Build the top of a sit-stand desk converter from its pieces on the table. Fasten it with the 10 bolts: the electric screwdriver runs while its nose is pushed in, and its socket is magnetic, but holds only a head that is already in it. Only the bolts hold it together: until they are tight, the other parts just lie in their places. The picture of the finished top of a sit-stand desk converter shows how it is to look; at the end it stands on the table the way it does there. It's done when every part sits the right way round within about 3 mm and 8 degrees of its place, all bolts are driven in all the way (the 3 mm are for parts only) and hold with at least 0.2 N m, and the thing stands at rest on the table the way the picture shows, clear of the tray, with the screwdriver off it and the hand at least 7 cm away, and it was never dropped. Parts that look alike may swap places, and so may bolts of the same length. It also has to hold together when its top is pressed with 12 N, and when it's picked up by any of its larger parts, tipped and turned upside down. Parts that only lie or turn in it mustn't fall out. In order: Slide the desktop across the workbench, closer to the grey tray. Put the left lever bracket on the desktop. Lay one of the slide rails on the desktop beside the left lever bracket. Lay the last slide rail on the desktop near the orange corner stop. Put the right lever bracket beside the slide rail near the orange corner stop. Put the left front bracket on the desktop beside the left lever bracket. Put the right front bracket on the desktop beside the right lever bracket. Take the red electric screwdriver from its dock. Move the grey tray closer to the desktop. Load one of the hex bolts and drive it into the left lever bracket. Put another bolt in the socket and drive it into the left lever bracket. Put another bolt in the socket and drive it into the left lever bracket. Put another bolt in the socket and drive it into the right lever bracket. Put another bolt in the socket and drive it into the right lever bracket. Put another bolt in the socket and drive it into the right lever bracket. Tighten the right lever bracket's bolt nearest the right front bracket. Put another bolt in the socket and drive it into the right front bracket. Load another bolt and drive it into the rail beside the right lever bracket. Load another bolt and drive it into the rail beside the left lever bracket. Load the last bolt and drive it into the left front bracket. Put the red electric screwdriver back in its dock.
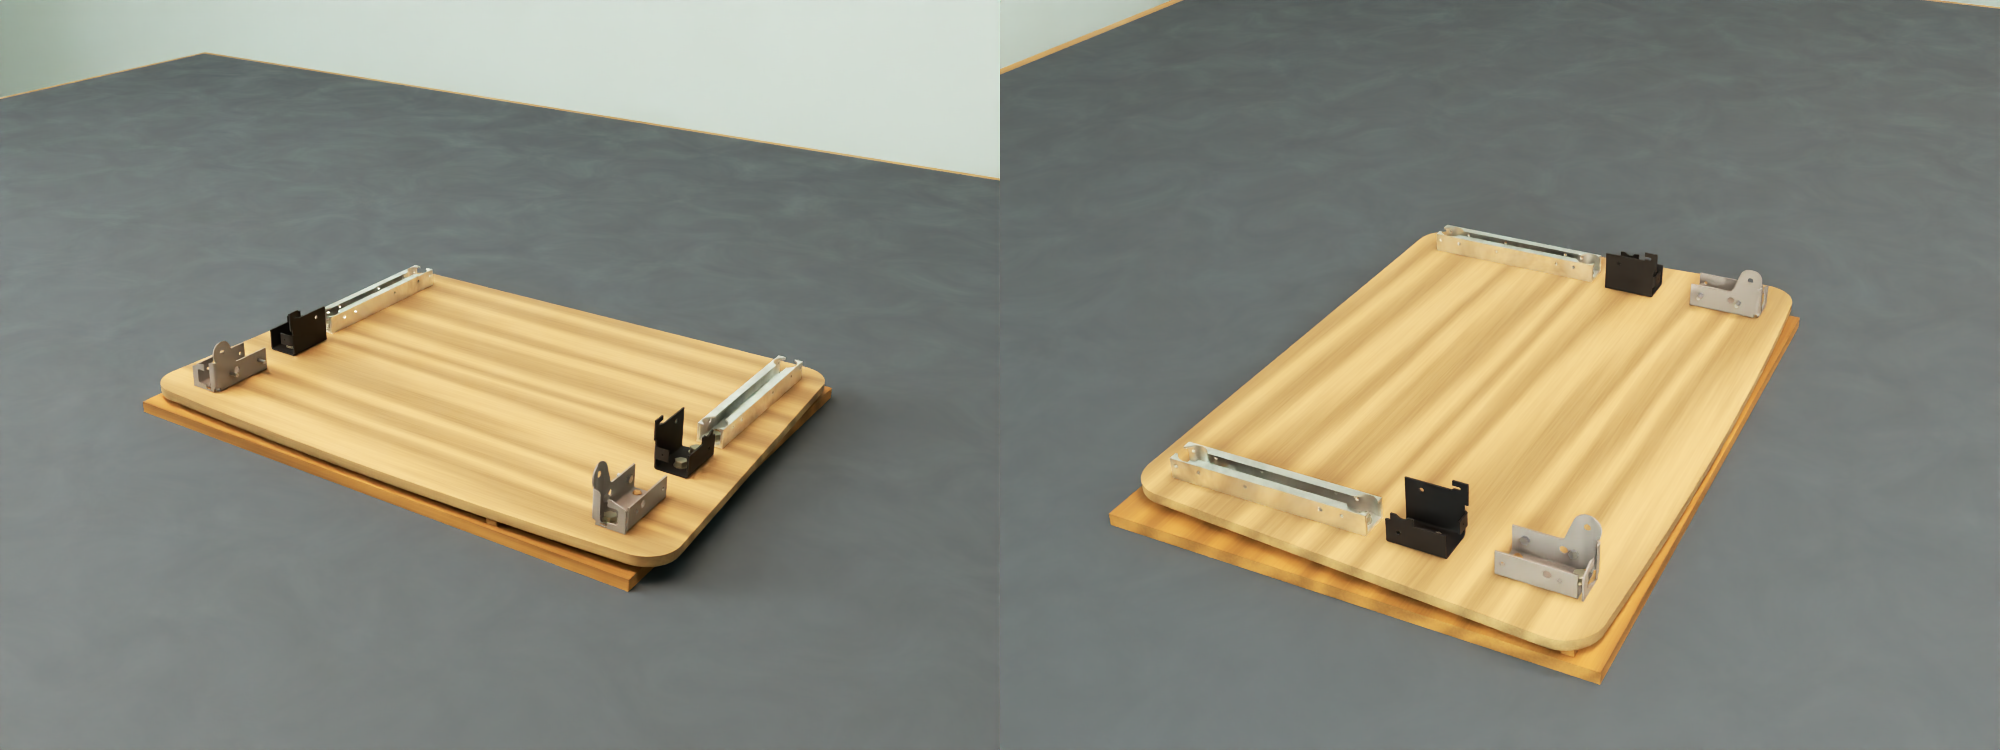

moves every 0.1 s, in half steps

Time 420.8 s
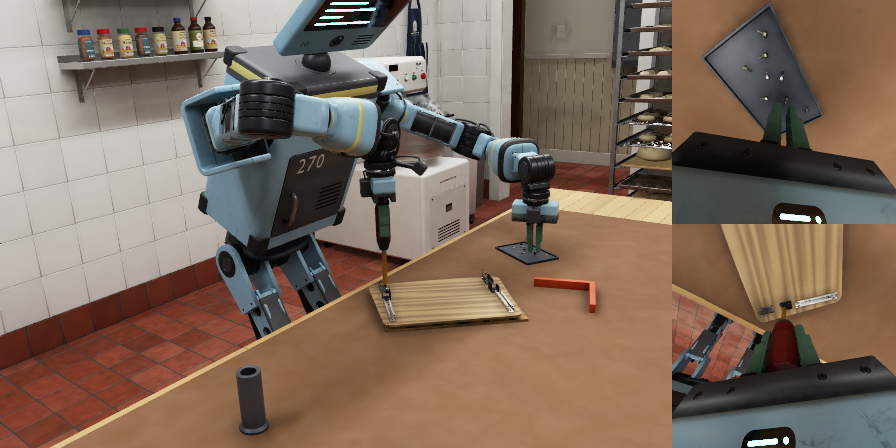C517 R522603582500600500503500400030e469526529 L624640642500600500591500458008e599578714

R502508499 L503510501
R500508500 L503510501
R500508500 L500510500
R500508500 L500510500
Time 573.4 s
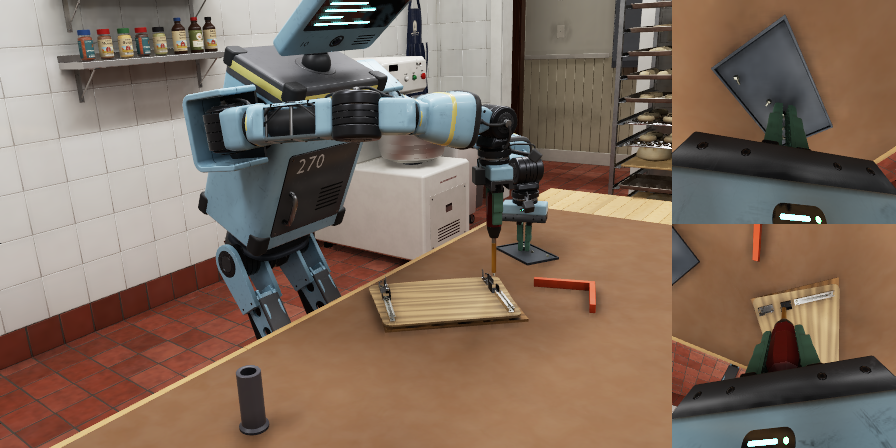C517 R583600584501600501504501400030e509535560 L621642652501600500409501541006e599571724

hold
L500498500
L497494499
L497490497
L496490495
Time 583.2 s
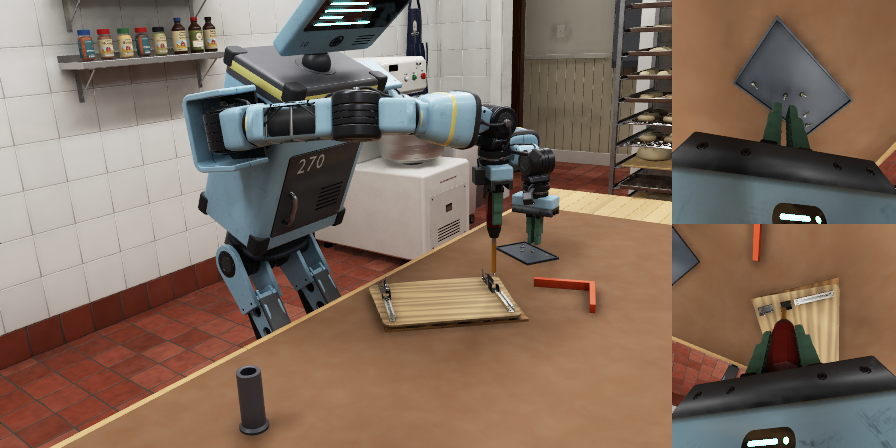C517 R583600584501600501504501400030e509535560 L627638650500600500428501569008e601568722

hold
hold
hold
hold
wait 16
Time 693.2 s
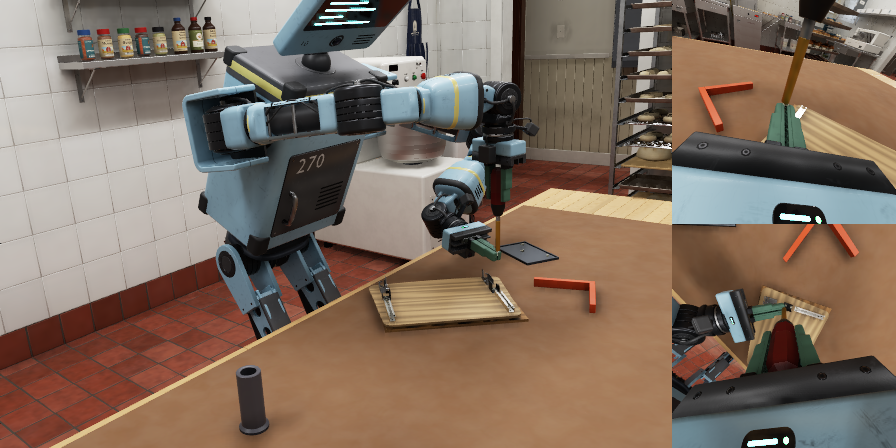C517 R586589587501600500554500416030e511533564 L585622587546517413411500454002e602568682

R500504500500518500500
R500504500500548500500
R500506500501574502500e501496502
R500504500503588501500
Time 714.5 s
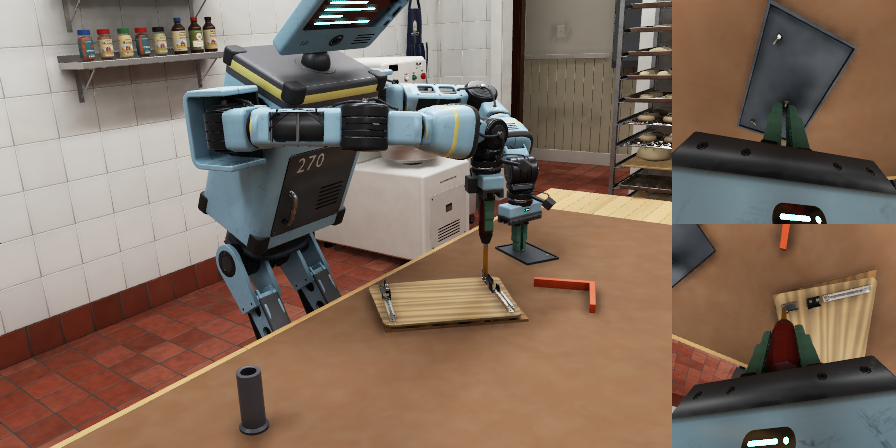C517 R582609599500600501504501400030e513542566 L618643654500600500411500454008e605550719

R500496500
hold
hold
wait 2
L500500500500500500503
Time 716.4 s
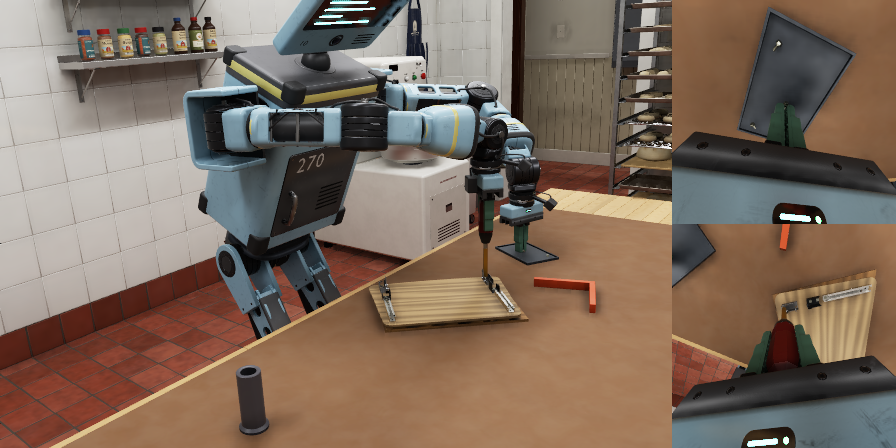C517 R582609599500600500504500400030e513542566 L619643652500600500411500454002e605551718

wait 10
R501500497
R500502496
hold
hold
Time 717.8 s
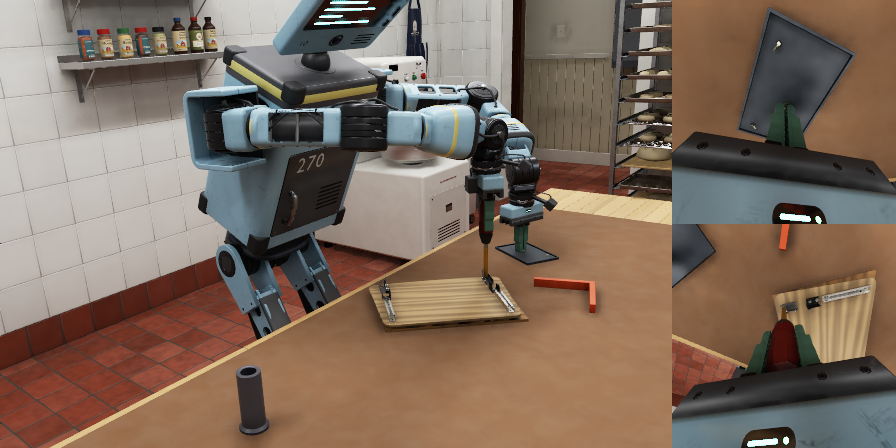C517 R582609599501600501504501400030e513542566 L619643652500600500411500454002e605551718

R498502501
hold
R501502502
hold
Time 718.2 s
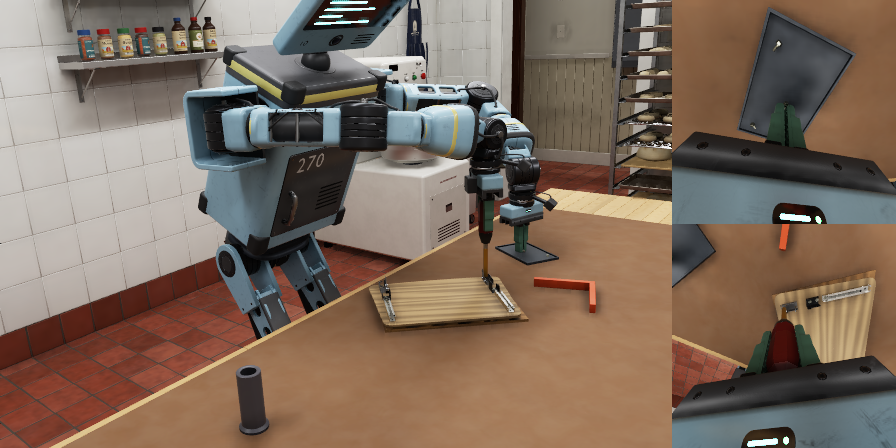C517 R582609599501600500504500400030e513542566 L619643652500600500411500454002e605551718

R503502501500500500500
hold
hold
R504502499
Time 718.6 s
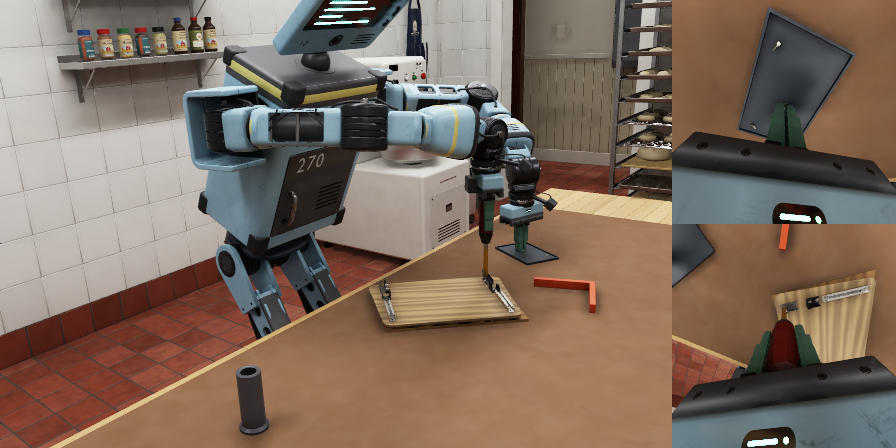C517 R582609599500600500503500400030e513542566 L619643652500600500411500454002e605551718

R501502497
hold
R500502500
hold
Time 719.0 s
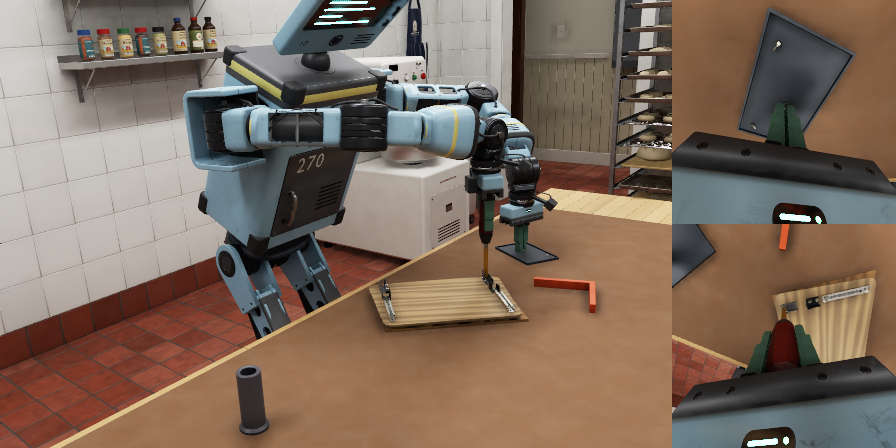C517 R582609599501600500503500400030e513542566 L619643652500600500411500454002e605551718

R503504501
R502506499
R500508500
hold
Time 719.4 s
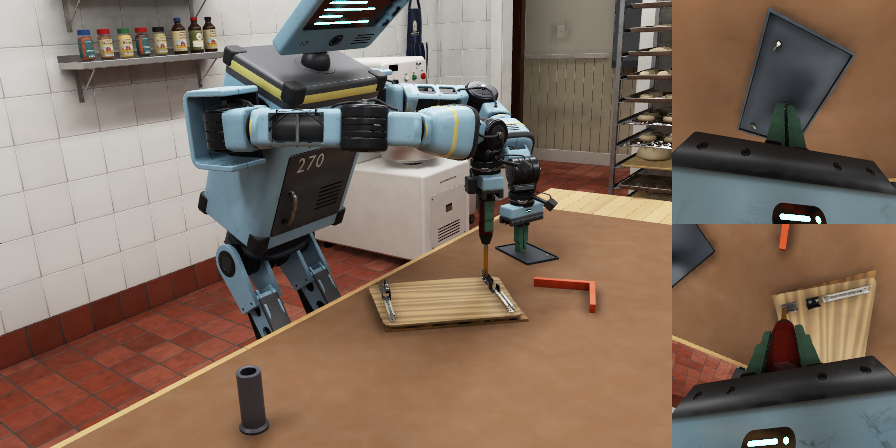C517 R582609599501600500503500400030e513542566 L619643652500600500411500454002e605551718

hold
hold
hold
hold
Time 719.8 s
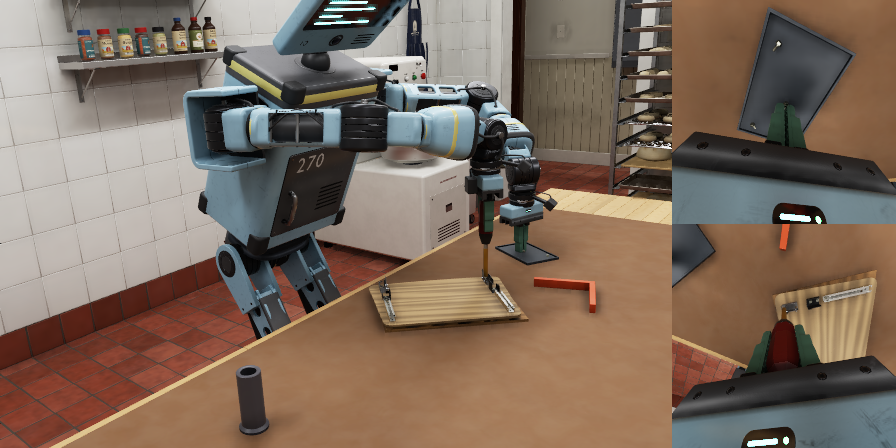C517 R582609599501600500504500400030e513542566 L619643652500600500411500454002e605551718

hold
R498502501
R496500500
R497500499
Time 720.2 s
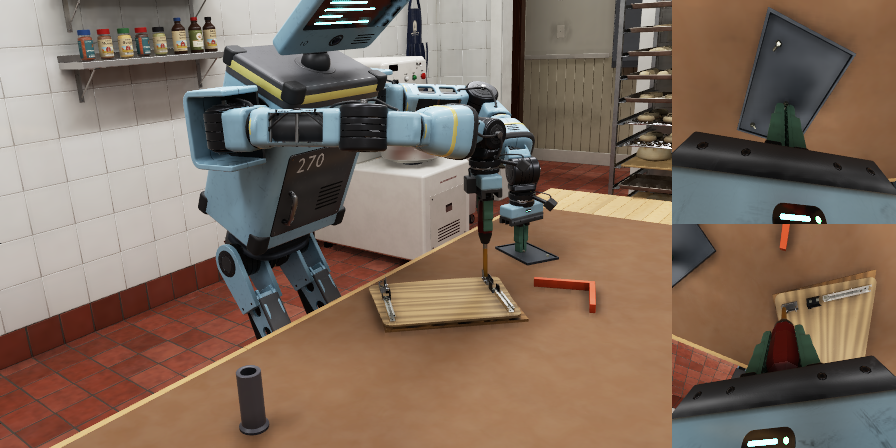C517 R582609599501600500504500400030e513542565 L619643652500600500411500454002e605551718

R500502496
R503498497
R504496499
R506498498
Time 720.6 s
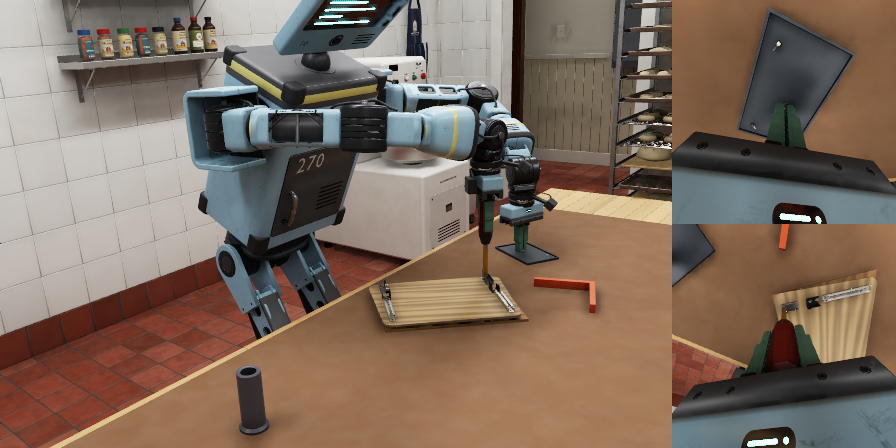C517 R582609599501600501504501400030e513542565 L619643652500600500411500454002e605551718

R506498500
R503498503
hold
R501498504
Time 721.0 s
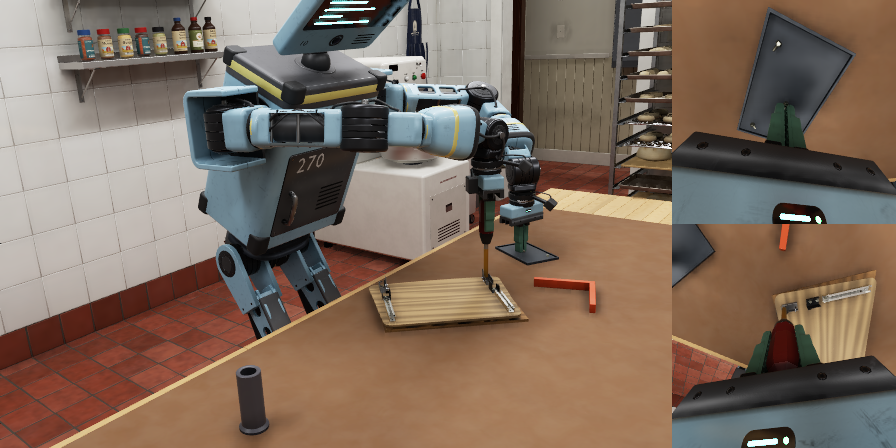C517 R583609599500600500503500400030e513543566 L619643652500600500411500454002e605551718

R500500504
R497500503
R496500501
R497500499
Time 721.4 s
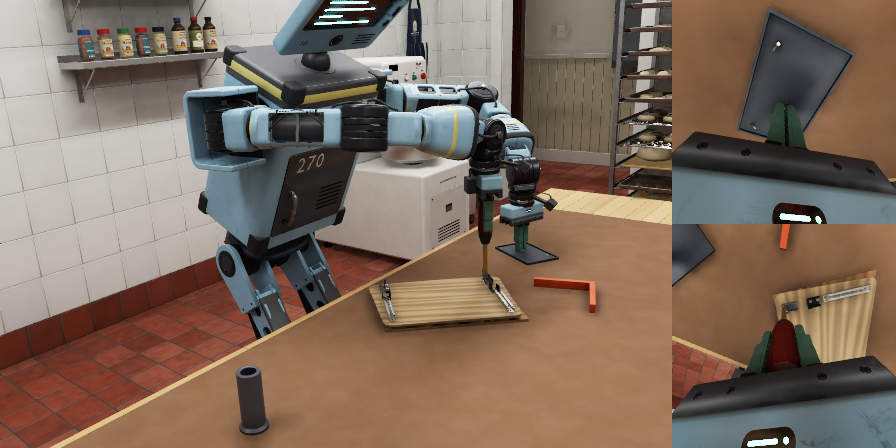C517 R582609600501600500504500400030e513542566 L619643652500600500411500454002e605551718

R499500498
hold
R504500499
R504502499
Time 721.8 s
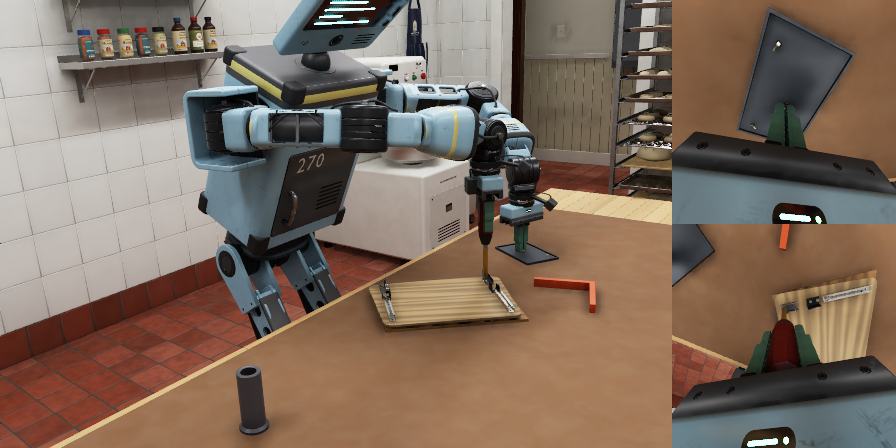C517 R582610599501600500504500400030e513543566 L619643652500600500411500454002e605551718

R502502499
R502502499
R502504499
hold
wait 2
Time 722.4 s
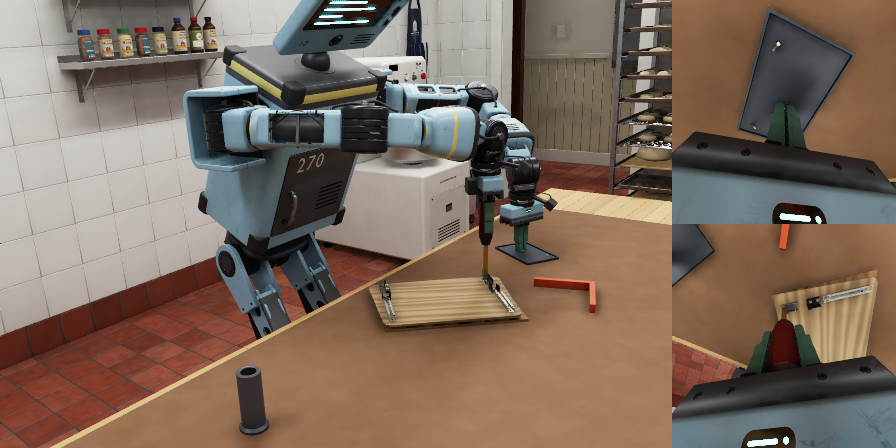C517 R582610599500600500503500400030e513543566 L619643652500600500411500454002e605551718

hold
hold
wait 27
L500502500
R500504500 L498496501
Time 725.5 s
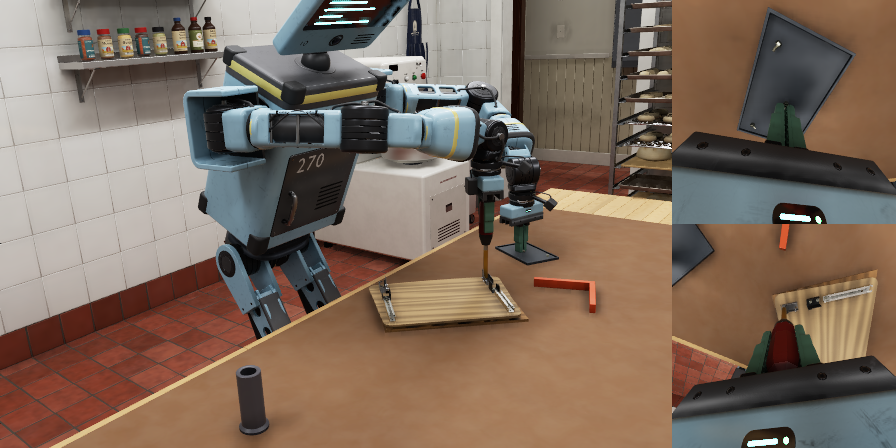C517 R582610599500600500503500400030e513543566 L619643652500600500411500454002e605551718

L497486499
R500506500 L495472498497500499500
R500508500 L486466492496502500500
R500510500 L471468481489504500500
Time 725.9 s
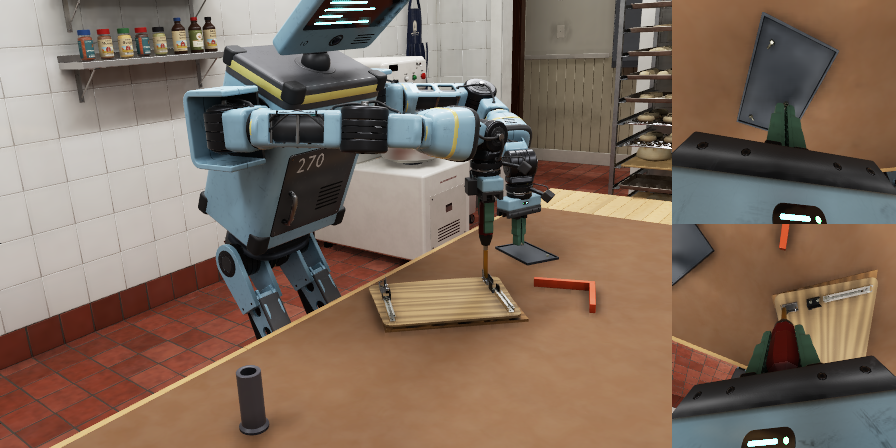C517 R582610599501600500503500400030e513543566 L616637651501600497411499455002e605549720

R500510500 L455474468482508498500
L438484455474510495500
L425492450470510494500e497504510
R502508499 L422494447470512494500
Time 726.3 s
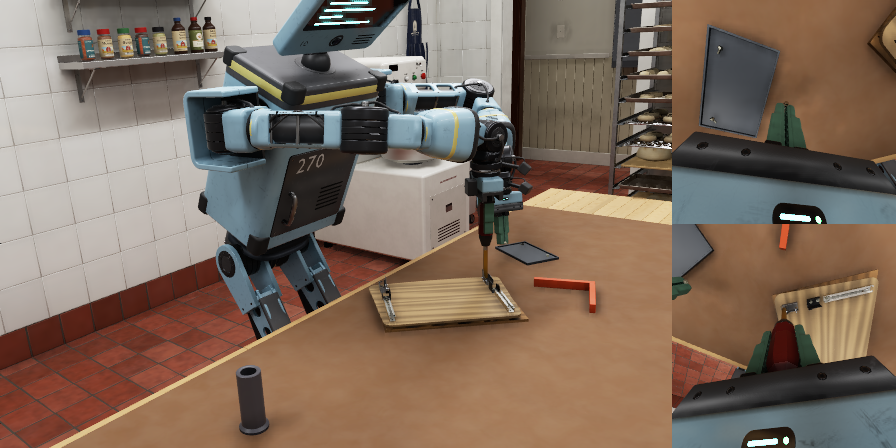C517 R582610599501600500504500400030e513543566 L602634641504597478407495463002e604549724

L419492445469512493500
R501508497 L419488445467512491500
L419490445467512491500
L418490444467512491500
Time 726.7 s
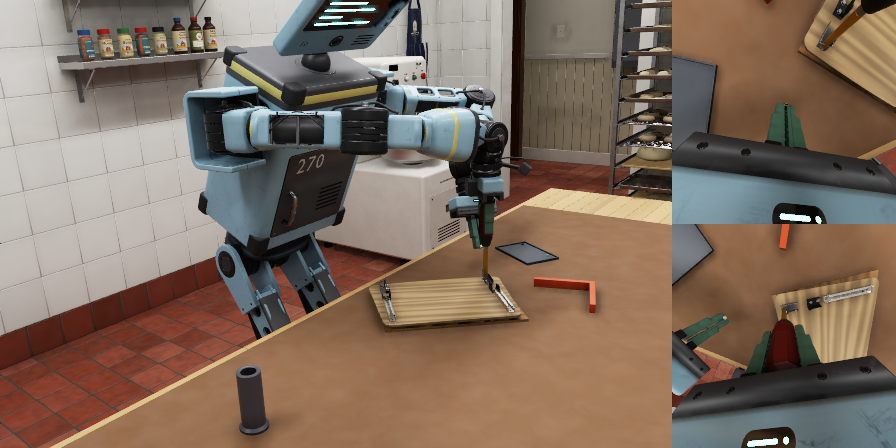C517 R582611599500600501504501400030e513544566 L584631629507589455404494473002e604553722

R500510500 L418490442469512491500
L418490442468510489500
R502510499 L418490444468510489500
L423488444470510488500
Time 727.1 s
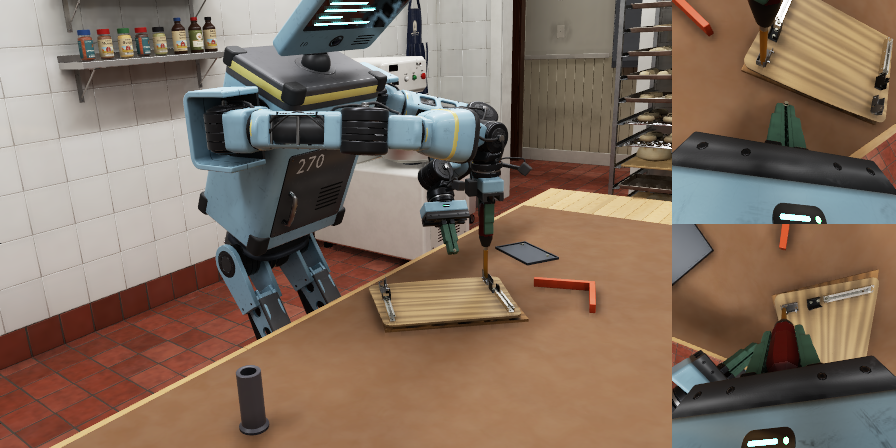C517 R582611599500600501503501400030e513544566 L565629617509575434402496482002e603565714

L426490441474508489500
R499510498 L429496437479504491500
L434502435487502494500e480550415
L441510435495502498500
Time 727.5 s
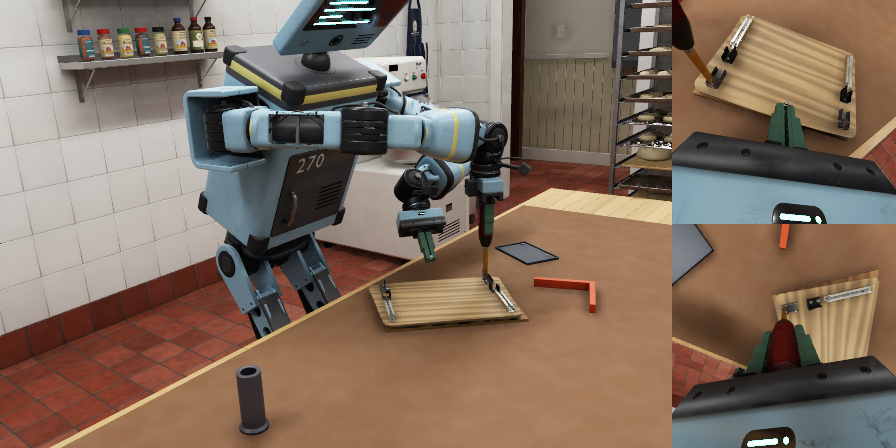C517 R582611599501600501504501400030e513544566 L551628604511565425401499485002e600578698

R502510499 L448518438497502499500
R500512500 L460528451
L473532468
L485534484
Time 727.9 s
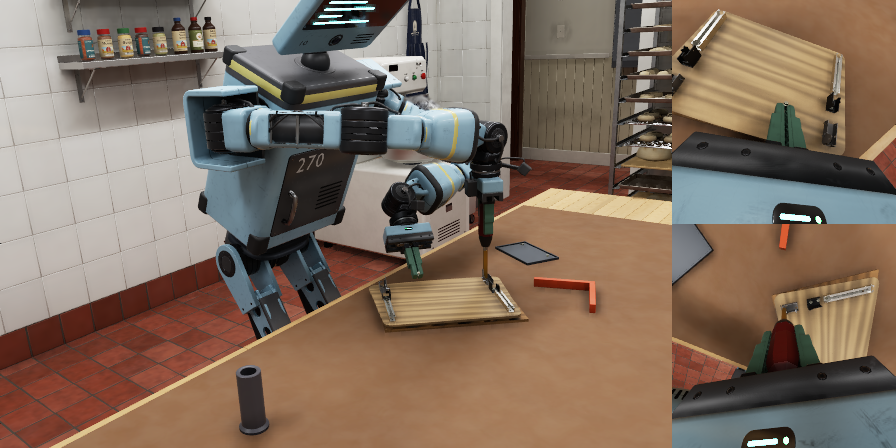C517 R582611599501600500503500400030e513544566 L541634593511564424401500486002e594586684

L493532494
L497526497
R502510499 L497520499
L500514500
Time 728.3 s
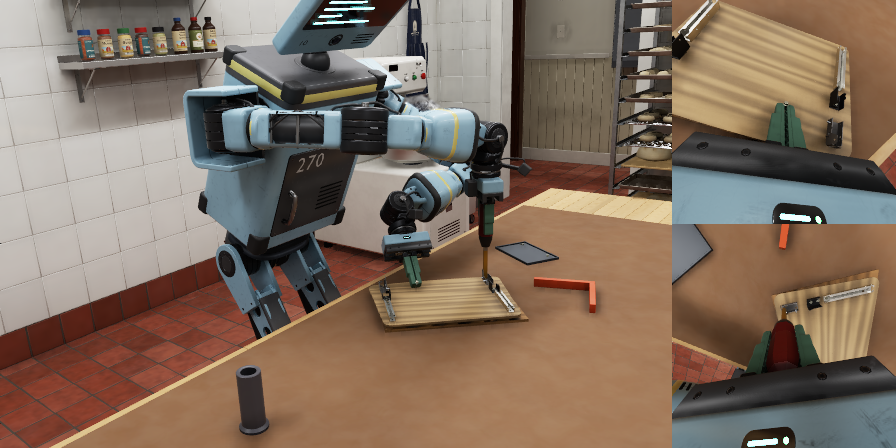C517 R582611599500600500503500400030e513544566 L541638592511563423401500486002e592589684

R499512498 L501514502
R502512499
hold
hold
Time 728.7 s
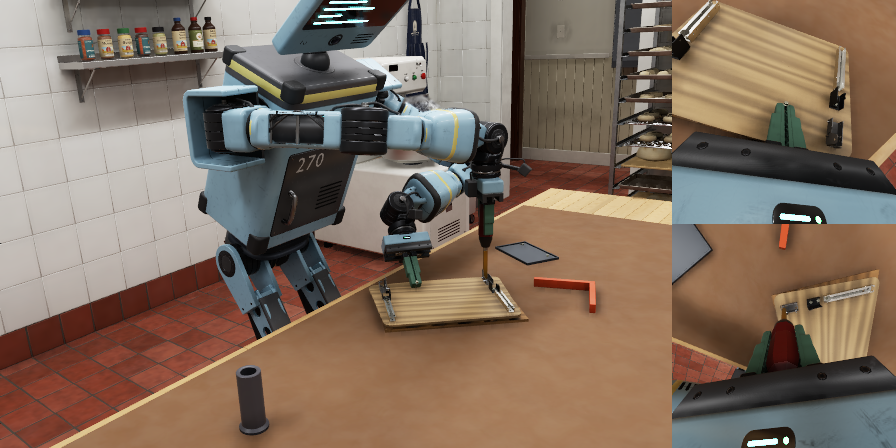C517 R582611599500600500503500400030e513544566 L541638592511563423401500486002e592589684

hold
hold
hold
hold
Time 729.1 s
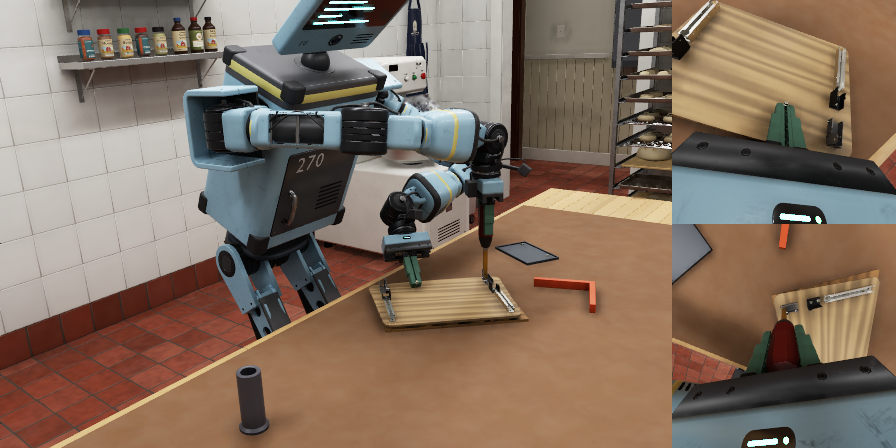C517 R582611599500600500503500400030e513544566 L541638592511563423401500486002e592589684

hold
hold
hold
hold
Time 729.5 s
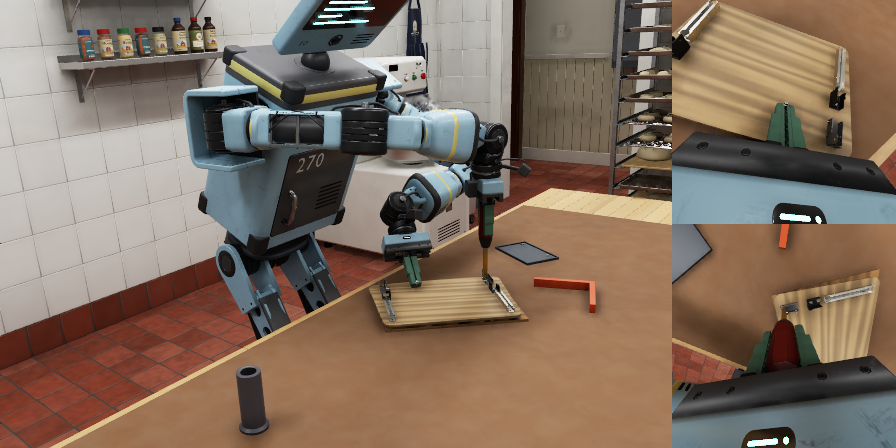C517 R582611599500600500503500400030e513544566 L541638592511563423401500486002e592589684

hold
R500510500
hold
hold
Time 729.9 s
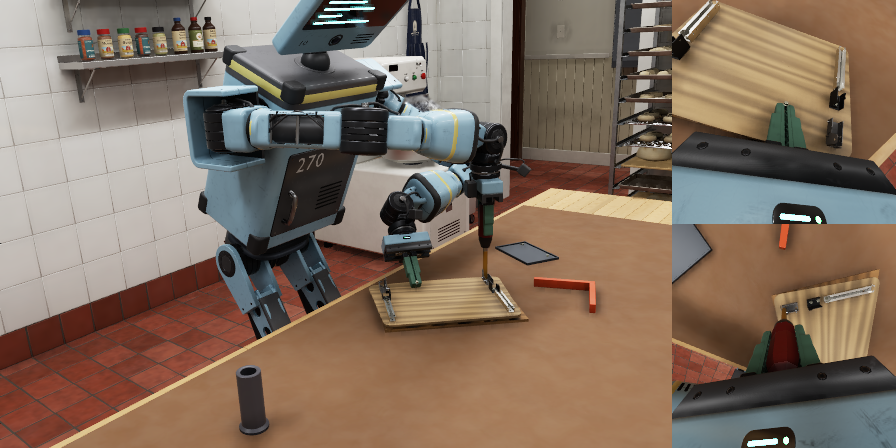C517 R582611599501600500503500400030e513544566 L541638592511563423401500486002e592589684

hold
hold
hold
hold
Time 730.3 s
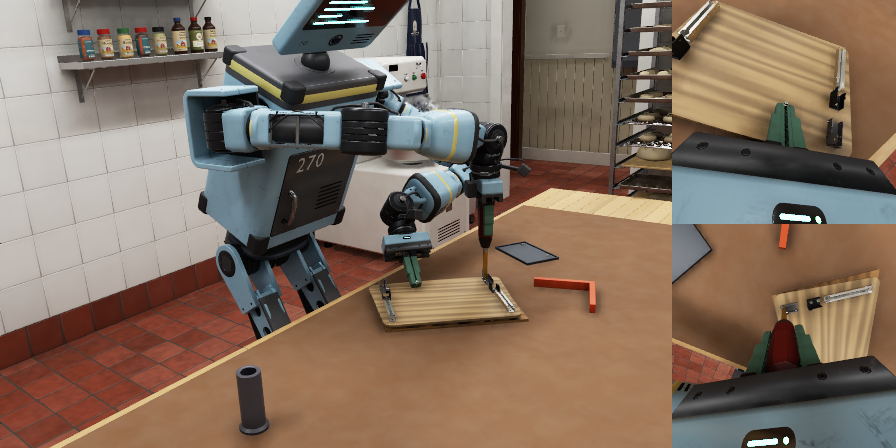C517 R582611599501600500503500400030e513544566 L541638592511563423401500486002e592589684

hold
hold
hold
hold
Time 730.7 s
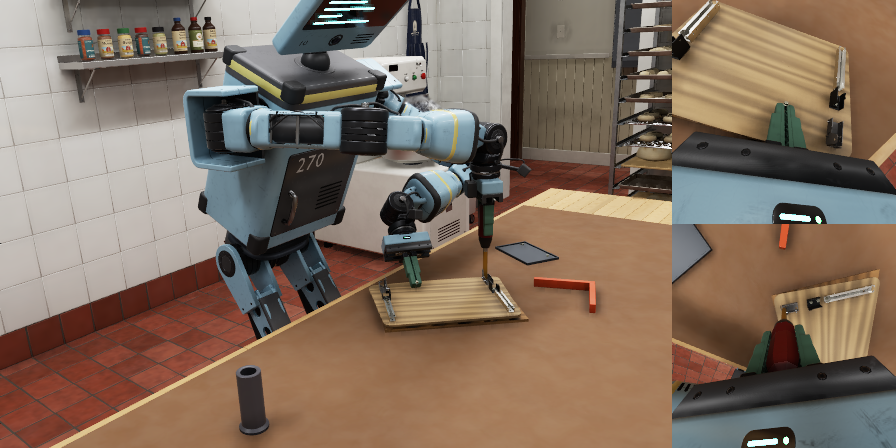C517 R582612599501600500504500400030e513544566 L541638592511563423401500486002e592589684

hold
hold
hold
hold
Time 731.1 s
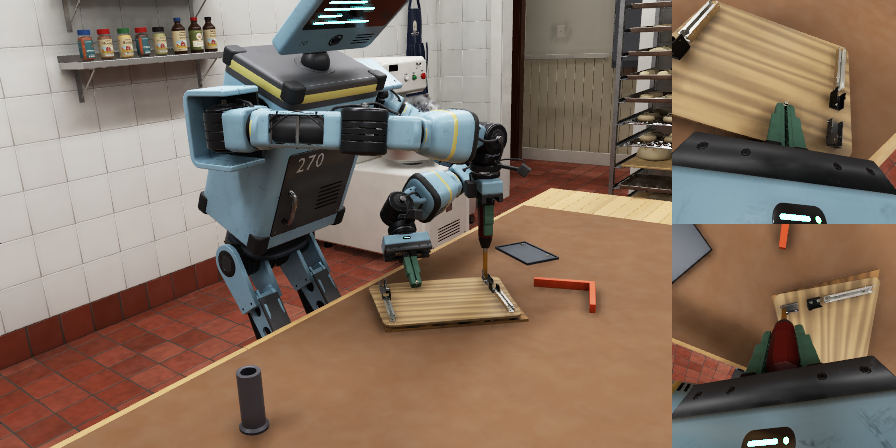C517 R582612599501600500504500400030e513544566 L541638592511563423401500486002e592589684

hold
hold
hold
hold
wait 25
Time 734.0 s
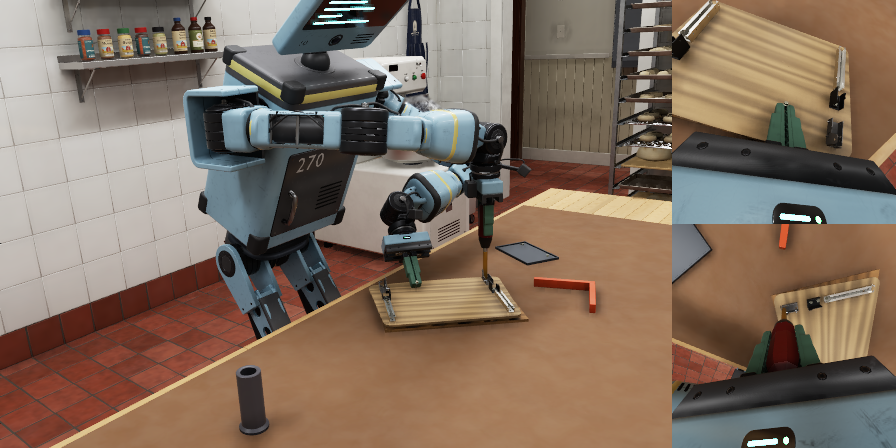C517 R582612599501600500503500400030e513544566 L541638592511563423401500486002e592589684

hold
hold
hold
R502508499
R502506499502498499500
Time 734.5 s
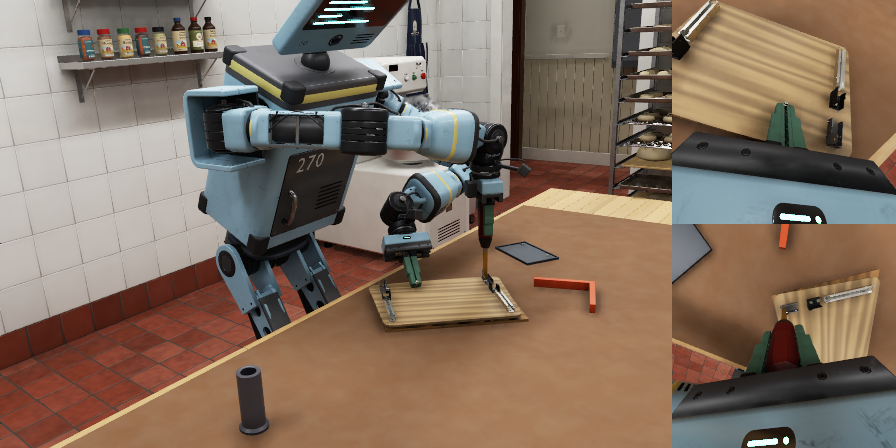C517 R582611599500600500504500400030e513544566 L541638592511563423401500486002e592589684

R502500499502496499500
R502492499500494500500
R502478499499494498500
R500456500e496470495 L501512502
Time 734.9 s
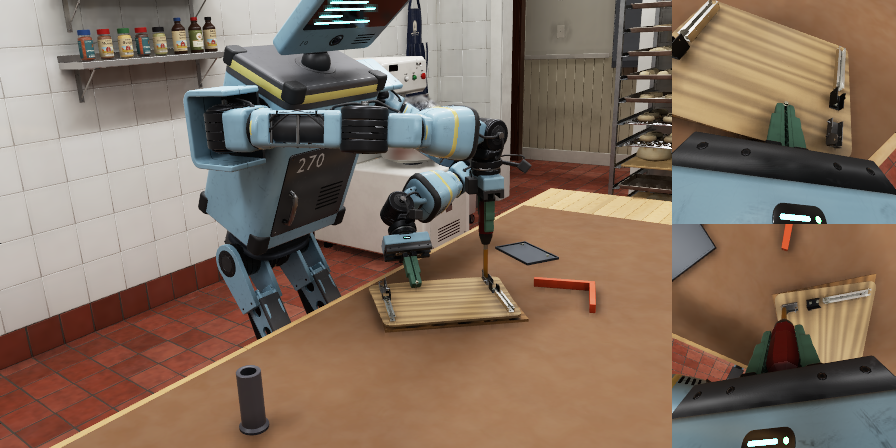C517 R582608599501600500508500400030e513543566 L541638592511563423401500486002e592589684

R491442493 L501504502
R480440486 L503492501
R465442475 L508476499497496499500
R452438465501502502500e462458450 L515460494490492497500
